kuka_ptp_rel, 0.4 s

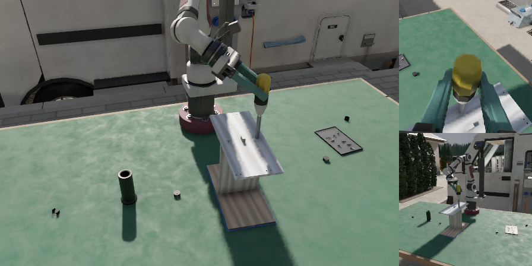R joints 23 5 116 45 76 46, 406 47 339, 49 69 -53, 81 -58 0, 33. Camera 1079 -308 745, -78 22 -58, 27 96 0

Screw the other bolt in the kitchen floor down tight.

PTP_REL {A1 -0.10, A2 0.11, A3 0.23, A4 0.28, A5 -0.27, A6 -0.22}
GRIP(0.4)
